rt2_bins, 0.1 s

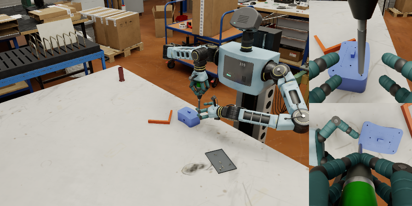R 373 -56 210, 1 1 -100, 17 -99 -1, 0, tips 20 -6 126, 19 6 127, -19 13 130, -19 -16 130. L 372 -42 105, 5 -95 -30, -100 -5 0, 54, tips 19 35 118, 19 -35 118, -19 -35 118, -19 35 118. Base. Camera 1352 833 929, -52 -69 -51, -78 63 -6

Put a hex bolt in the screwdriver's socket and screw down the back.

0 128 127 127 128 128 128 255 128 128 128 128 128 128 128 128 128 128 128 128 128 128 128 128 128 128 131 128 128 128 128 128 128 128 128 128 128 128 128 128 128 128
